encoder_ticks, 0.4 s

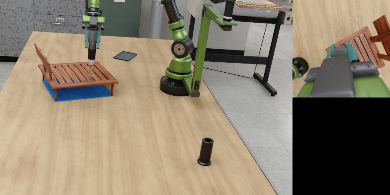R joints 32 23 48 91 -12 79 -103, 421 131 239, 1 45 -89, 100 0 1, 36. Camera 432 1802 748, -14 -90 -40, -99 11 10
2409,2307,2589,3085,1906,2950,872,36

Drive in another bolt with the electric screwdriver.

2405,2315,2585,3091,1905,2937,877,27
